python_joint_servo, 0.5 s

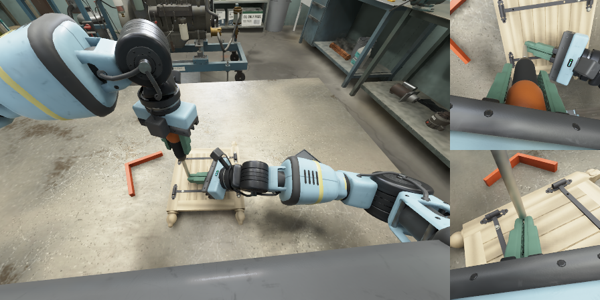R joints 81 31 -82 112 -141 29 18, 456 75 805, 31 83 -46, 94 -34 0, 2. L joints 124 28 -83 106 -84 97 56, 461 86 961, -1 0 -100, -39 -92 0, 37. Torso joints 372. Base. Head -5 52. Camera 201 -6 1267, 61 -5 -79, -9 -100 0
right.servo_j([1.407, 0.532, -1.432, 1.947, -2.469, 0.502, 0.319])
right.gripper.move(0.002)
left.servo_j([2.158, 0.481, -1.455, 1.856, -1.459, 1.695, 0.978])
left.gripper.move(0.037)
torso.move(0.372)
base.move(0.000, 0.000, 0.000)
head.move(-0.087, 0.906)

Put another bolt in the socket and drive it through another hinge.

right.servo_j([1.408, 0.531, -1.436, 1.944, -2.468, 0.507, 0.318])
right.gripper.move(0.000)
left.servo_j([2.155, 0.483, -1.450, 1.864, -1.469, 1.695, 0.902])
left.gripper.move(0.000)
